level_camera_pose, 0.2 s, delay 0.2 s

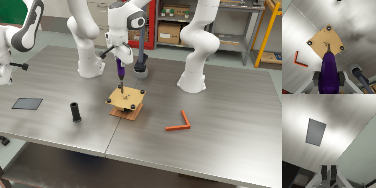R -666 667 983, 0 100 0, 28 0 -96, 8. L -101 582 1026, 0 100 0, -55 0 84, 34. Camera 1653, 0 61 80, 100 -1 0
R333667496500600500528500404008 L475645507500600500445500584034

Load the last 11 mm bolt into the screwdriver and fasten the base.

R333667496500600500528500404009 L475646506500600500445500584000
